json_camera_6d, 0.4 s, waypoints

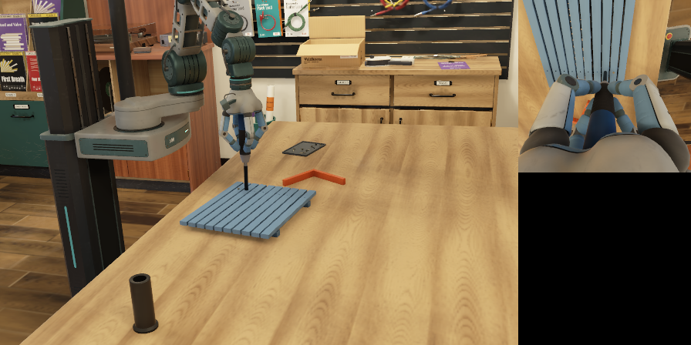R -41 -76 1718, 5 95 31, -34 -28 90, 24, tips 0 -22 155, 21 0 155, 0 21 155, -22 0 155. Base. Camera 1400, -5 -94 -32
{"arm": {"position": [-0.041, -0.076, 1.718], "rotation": [-0.937, 0.152, -0.313, -0.345, -0.276, 0.897], "gripper": 0.024, "thumb": [0.000, -0.022, 0.155], "index": [0.021, 0.000, 0.155], "middle": [0.000, 0.021, 0.155], "ring": [-0.022, 0.000, 0.155]}, "base": [0.000, 0.000, 0.000]}

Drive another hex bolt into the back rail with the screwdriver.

{"arm": {"position": [-0.041, -0.073, 1.720], "rotation": [-0.939, 0.152, -0.310, -0.341, -0.281, 0.897], "gripper": 0.010, "thumb": [-0.001, -0.003, 0.145], "index": [-0.007, -0.001, 0.138], "middle": [-0.007, -0.009, 0.135], "ring": [0.012, -0.001, 0.132]}, "base": [0.000, 0.000, 0.000]}
